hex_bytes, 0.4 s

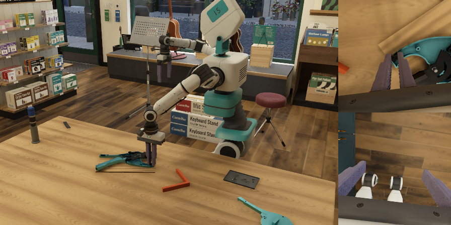R -25 620 2171, 0 100 0, 45 0 89, 128. L -77 833 1407, 1 100 1, -91 0 42, 14. Base. Camera 868, 0 37 93, 100 -1 0

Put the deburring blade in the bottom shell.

8008008008008008000007DF7FA80D800800800FFF800800800
